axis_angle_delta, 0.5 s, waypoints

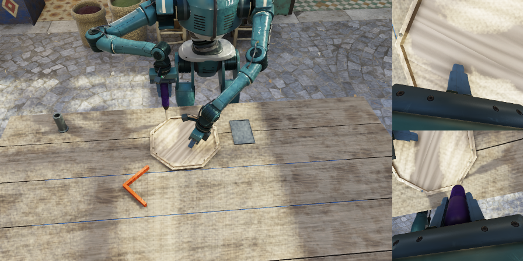R 349 -235 184, 5 -1 -100, -1 -100 1, 33. L 515 -134 24, -2 -38 -93, -87 47 -17, 0. Base. Camera 1358 -194 1064, -66 6 -75, 9 100 0

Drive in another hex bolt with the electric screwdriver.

right position: 0.2 0.0 -0.4; rotation: 0.56 -0.54 -0.63 0.1; gripper: 0.0
left position: 0.0 0.0 -0.6; rotation: 0.83 -0.56 0.07 0.3
